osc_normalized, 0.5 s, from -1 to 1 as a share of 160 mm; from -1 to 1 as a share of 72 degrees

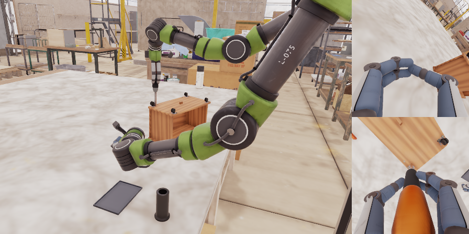R 766 -175 307, -1 -2 -100, -68 73 0, 19, tips 0 -18 144, 12 19 146, -12 18 146. L 699 131 129, 82 -40 -42, -17 -86 49, 0, tips 0 4 129, 12 -3 130, -12 -5 131. Base. Camera 69 776 565, 48 -80 -35, -85 -53 4

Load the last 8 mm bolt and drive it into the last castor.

[0.000, 0.000, 0.000, 0.000, 0.000, 0.000, 0.93, 0.000, 0.000, 0.000, 0.000, 0.000, 0.000, 0.000, 0.000, 0.000, 0.000, 0.000, 0.000, 0.000, 0.000, 0.000, 1.00, 0.000, 0.000, 0.000, 0.000, 0.000, 0.000, 0.000, 0.000, 0.000, 0.000, 0.000, 0.000]
